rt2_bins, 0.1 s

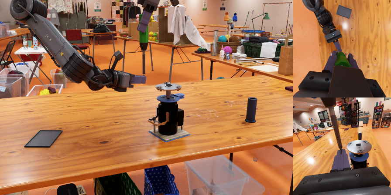R 258 -16 986, -8 98 -17, 100 8 0, 2. L 253 -12 1180, -17 -31 -94, -87 49 0, 37. Base. Camera 1160 -602 1236, -79 53 -29, 56 83 -1

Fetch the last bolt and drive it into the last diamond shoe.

0 128 128 128 128 128 128 255 128 128 127 128 128 128 255 128 128 128
